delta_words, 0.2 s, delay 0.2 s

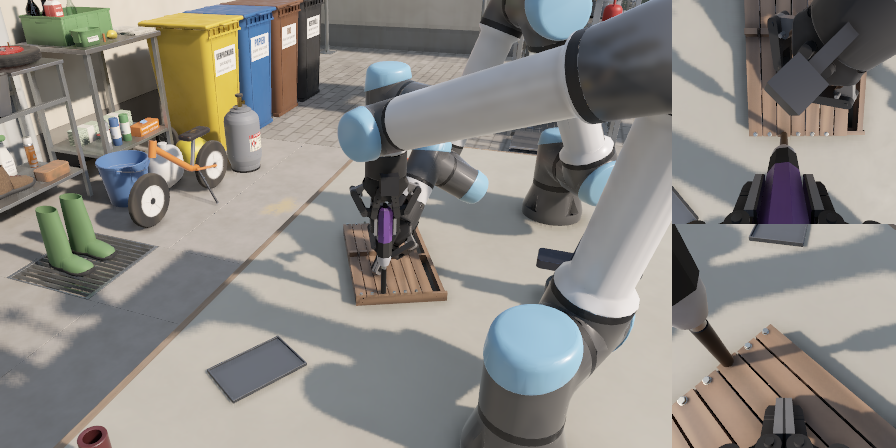R 85 642 1030, -42 77 -47, -75 0 67, 0. L 84 505 956, 1 100 2, 100 -1 7, 28. Camera 1454, -1 47 88, 100 2 0

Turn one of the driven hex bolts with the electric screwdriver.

R down 19 away 1 tipaway 1 tipright 1 L right 1 down 6 near 1 tipaway 0 close 10
